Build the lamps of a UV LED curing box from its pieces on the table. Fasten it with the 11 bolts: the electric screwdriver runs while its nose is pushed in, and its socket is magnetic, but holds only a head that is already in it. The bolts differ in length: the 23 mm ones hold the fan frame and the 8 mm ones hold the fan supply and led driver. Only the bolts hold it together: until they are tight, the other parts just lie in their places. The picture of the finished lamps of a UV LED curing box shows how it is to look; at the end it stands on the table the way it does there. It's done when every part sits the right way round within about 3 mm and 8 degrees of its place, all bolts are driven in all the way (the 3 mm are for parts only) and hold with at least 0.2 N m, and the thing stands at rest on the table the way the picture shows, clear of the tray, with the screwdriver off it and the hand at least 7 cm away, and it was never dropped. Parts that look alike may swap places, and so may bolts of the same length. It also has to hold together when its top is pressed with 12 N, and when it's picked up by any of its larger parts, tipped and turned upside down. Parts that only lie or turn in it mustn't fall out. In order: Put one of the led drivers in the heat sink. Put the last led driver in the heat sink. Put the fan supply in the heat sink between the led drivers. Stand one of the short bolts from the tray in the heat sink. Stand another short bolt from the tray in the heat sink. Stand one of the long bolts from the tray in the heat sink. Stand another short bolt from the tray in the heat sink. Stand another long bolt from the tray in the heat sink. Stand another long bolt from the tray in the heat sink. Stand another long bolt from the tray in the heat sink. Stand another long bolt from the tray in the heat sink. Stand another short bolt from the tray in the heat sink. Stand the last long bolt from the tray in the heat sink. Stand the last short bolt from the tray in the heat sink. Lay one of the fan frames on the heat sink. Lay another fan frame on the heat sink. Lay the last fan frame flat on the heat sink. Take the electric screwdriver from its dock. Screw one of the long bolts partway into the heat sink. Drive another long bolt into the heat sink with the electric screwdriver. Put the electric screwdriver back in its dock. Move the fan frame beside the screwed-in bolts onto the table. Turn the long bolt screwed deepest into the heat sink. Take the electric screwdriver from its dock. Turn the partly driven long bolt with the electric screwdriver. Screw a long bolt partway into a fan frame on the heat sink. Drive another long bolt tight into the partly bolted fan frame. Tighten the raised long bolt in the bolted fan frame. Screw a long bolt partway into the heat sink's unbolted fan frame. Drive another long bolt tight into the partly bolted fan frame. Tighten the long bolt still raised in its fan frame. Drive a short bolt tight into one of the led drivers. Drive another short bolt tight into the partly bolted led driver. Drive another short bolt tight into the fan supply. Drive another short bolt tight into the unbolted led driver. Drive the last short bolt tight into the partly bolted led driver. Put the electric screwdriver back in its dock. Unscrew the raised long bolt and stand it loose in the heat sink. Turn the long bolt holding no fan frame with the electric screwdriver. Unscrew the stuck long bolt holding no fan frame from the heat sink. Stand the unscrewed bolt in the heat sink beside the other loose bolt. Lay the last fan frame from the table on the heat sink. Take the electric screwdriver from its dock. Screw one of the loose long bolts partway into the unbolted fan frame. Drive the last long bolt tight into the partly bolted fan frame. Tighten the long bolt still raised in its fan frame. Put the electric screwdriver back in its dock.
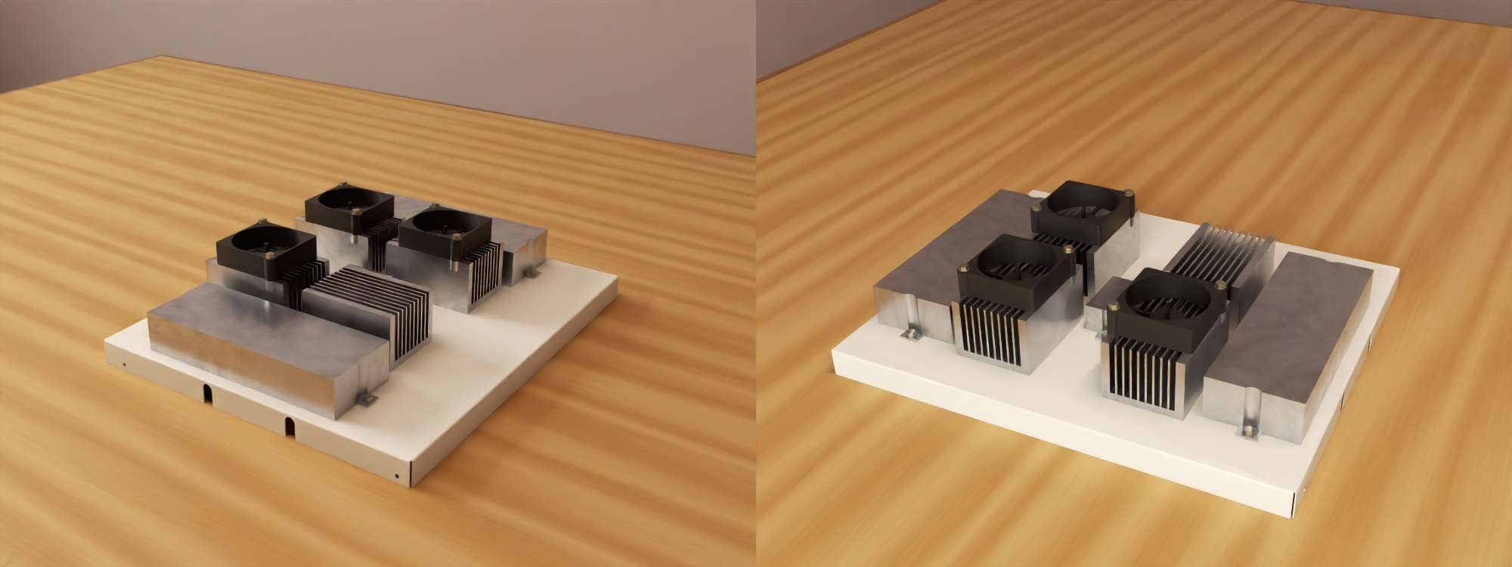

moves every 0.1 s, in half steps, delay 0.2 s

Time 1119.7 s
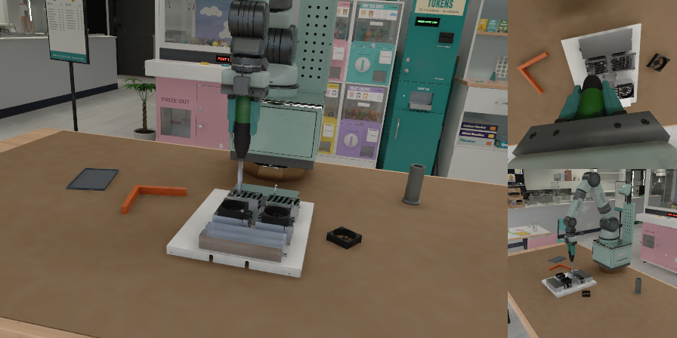C519 R496554470500600500598500479037e505428515

R500504500
R498488501
R499466498
R503442491
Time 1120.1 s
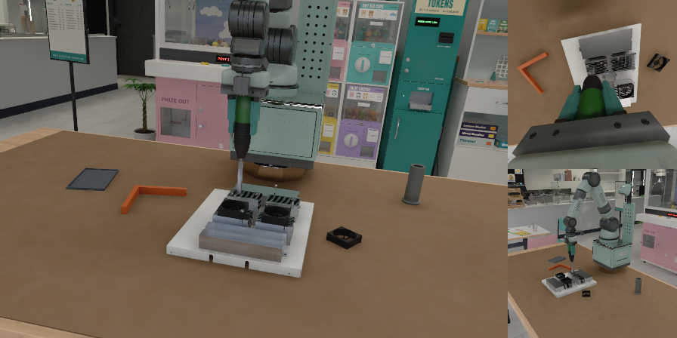C519 R496554470500600500598500479037e505427515

R510424476
R520430448
R532446423
R544462409
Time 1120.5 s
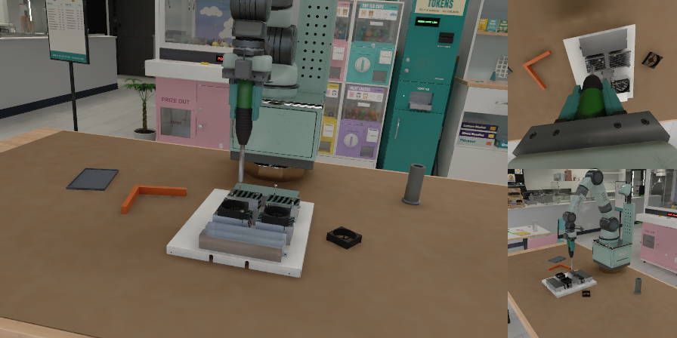C519 R497542467500600500598500479037e508424522

R554472405
R559482409
R560488413
R560498421
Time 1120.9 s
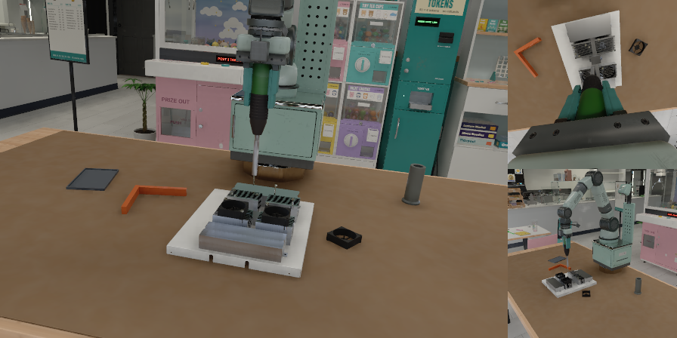C519 R507535449500600500598500479037e510428512

R554510434
R539520454
R524526474
R509520489
